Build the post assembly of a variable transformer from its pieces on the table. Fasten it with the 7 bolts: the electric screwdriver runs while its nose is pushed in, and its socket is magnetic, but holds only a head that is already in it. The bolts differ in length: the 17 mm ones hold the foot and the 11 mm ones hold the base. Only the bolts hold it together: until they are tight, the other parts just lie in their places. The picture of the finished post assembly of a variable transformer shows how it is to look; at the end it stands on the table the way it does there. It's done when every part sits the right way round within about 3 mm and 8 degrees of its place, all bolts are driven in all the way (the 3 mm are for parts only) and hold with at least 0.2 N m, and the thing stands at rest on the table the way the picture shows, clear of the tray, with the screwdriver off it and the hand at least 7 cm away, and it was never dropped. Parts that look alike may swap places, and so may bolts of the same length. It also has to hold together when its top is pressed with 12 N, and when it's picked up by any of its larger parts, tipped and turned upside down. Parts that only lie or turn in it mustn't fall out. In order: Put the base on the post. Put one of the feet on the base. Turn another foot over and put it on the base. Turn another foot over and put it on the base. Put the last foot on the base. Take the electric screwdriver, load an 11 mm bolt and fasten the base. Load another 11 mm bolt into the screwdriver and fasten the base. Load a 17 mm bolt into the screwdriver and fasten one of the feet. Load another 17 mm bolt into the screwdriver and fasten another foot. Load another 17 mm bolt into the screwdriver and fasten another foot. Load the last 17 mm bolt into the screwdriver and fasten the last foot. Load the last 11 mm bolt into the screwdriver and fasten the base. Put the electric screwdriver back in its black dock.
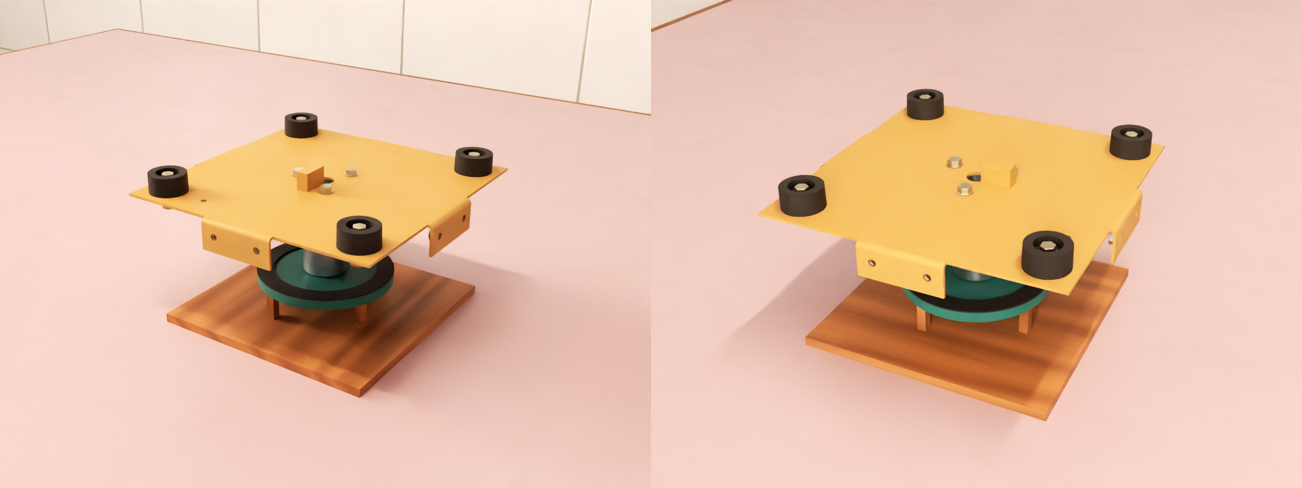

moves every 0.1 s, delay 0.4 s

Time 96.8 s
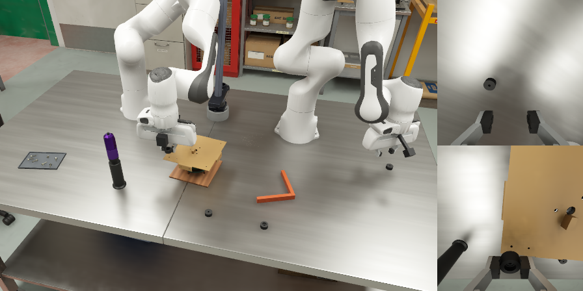C538 R457695495500600500597500476024e477597602 L652707504499600500405499469044e596564539

L502510500
hold
hold
hold
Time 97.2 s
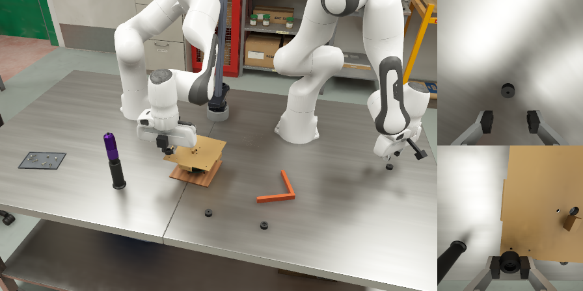C538 R457696495500600500597500476024e477597602 L661713507499600500414500449044e600570525

hold
hold
hold
hold
